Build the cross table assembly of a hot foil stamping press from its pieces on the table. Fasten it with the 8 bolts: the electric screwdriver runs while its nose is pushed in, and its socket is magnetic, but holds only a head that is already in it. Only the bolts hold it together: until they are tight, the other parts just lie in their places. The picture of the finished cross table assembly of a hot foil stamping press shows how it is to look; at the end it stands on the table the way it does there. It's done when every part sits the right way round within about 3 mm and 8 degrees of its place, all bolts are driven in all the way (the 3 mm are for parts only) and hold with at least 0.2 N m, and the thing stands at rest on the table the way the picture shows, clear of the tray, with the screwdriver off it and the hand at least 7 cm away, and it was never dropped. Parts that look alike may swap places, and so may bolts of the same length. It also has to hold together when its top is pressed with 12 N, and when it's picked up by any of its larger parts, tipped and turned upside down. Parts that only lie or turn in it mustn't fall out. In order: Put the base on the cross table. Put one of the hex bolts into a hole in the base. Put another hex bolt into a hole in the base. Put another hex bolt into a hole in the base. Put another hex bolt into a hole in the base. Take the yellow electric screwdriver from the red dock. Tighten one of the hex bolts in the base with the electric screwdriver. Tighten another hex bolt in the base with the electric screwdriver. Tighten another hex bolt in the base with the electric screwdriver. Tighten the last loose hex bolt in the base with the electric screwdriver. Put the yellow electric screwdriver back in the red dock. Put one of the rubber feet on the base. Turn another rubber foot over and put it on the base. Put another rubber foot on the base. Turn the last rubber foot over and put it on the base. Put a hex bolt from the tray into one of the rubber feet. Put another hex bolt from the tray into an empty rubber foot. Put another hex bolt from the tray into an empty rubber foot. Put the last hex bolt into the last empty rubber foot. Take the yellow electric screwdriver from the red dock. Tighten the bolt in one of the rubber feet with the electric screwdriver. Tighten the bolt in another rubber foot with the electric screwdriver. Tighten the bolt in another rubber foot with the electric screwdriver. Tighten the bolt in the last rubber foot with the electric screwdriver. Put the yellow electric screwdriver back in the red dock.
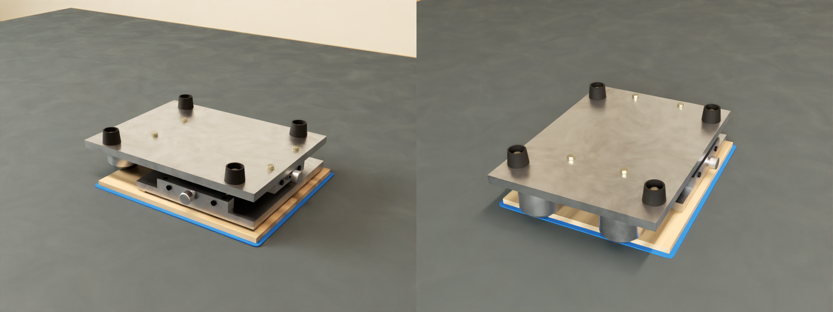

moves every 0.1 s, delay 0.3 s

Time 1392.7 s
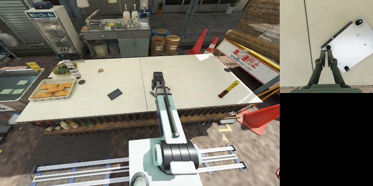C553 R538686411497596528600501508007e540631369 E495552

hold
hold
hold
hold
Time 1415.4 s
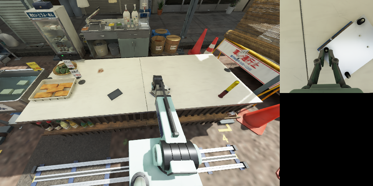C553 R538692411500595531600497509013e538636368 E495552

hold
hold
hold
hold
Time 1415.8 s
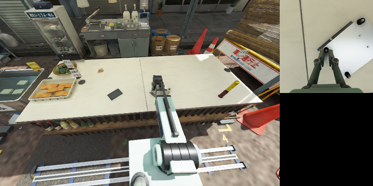C553 R538692411500595531600497509013e538636368 E495552

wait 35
R500497500
R500493500
R504485499
R513476498
R526471495499501500540
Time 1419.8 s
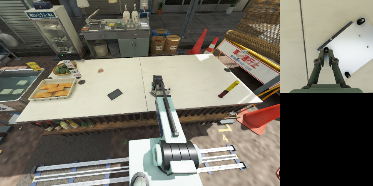C553 R538691411500595531600497509013e538635368 E495552

R541471493498502500540
R553475491497503500540
R561479490496504500540
R565482489496504501516
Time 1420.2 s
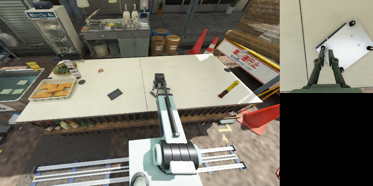C553 R544684410500595530600497508020e544628368 E495552

R568483488496504501500
R570485488496504500500
R571486488497504500500
R571487488497504500500
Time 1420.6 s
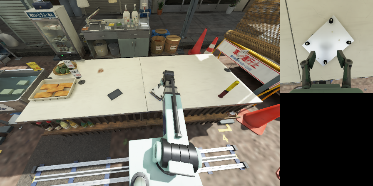C553 R564677406500597526600499504065e560623367 E495552

R570487487497504500500
R569488487496504500500
R568488487496504500500
R569490488496504500500
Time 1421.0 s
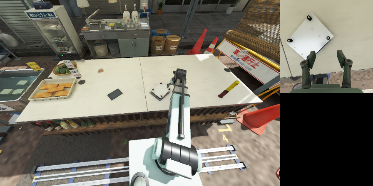C553 R589673402501597522600500499065e578619365 E495552

R571491488496504500500
R571492489496504500500
R570492488496504500500
R570492488496504500500
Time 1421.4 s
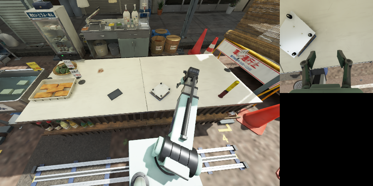C553 R611669398501598518600500495065e596615365 E495552

R570491488496504500500
R571490489496504500500
R570490490497504500500
R570491490497504500500
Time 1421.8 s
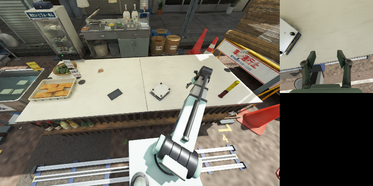C553 R630667394501599515600500491065e615613365 E495552

R570492489496504500500
R570493489496504500500
R570492488496504500500
R571492488496504500500
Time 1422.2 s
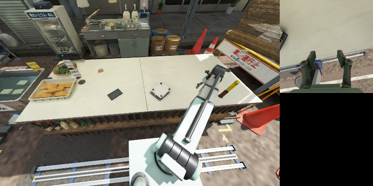C553 R655664391501599511599501487065e635610366 E495552

R572493487496504500500
R574495487497504500500
R573496486497504500500
R572497487497504500500
